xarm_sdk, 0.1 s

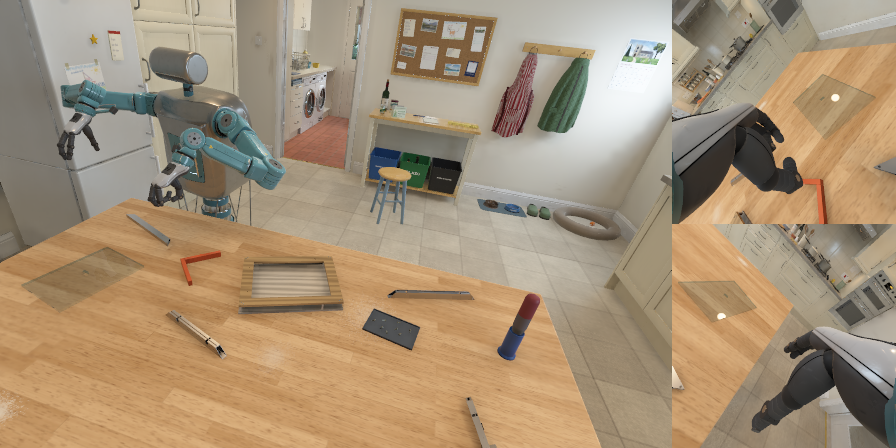R 494 -119 1020, 0 0 -100, 97 23 0, 96, tips 15 -12 123, 21 106 124, 4 106 125. L 507 356 966, 1 0 -100, -100 -2 -1, 17, tips 17 -24 107, 17 -68 108, 6 -44 74. Base. Camera 1119 1269 1501, -78 -40 -48, -50 86 10
right.set_servo_cartesian([493.5, -119.3, 1019.6, -180.0, 0.1, 103.0])
right.set_gripper_position(850)
right.move_thumb(15.1, -11.9, 123.1)
right.move_index(21.2, 105.6, 124.3)
right.move_middle(4.1, 106.2, 125.3)
left.set_servo_cartesian([506.7, 355.9, 966.4, -179.2, 0.0, -88.7])
left.set_gripper_position(146)
left.move_thumb(16.7, -24.1, 106.6)
left.move_index(17.2, -67.6, 107.6)
left.move_middle(6.0, -43.6, 74.1)
base.move(0.0, 0.0, 0.0)

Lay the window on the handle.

right.set_servo_cartesian([494.3, -166.3, 1008.6, -180.0, 0.1, 106.5])
right.move_thumb(15.0, -11.9, 123.1)
left.set_servo_cartesian([546.2, 335.3, 938.4, -178.8, 0.2, -88.7])
left.set_gripper_position(84)
left.move_thumb(17.7, -30.1, 103.6)
left.move_index(19.2, -57.6, 102.7)
left.move_middle(6.0, -43.6, 71.1)
base.move(-0.1, 0.2, 0.0)
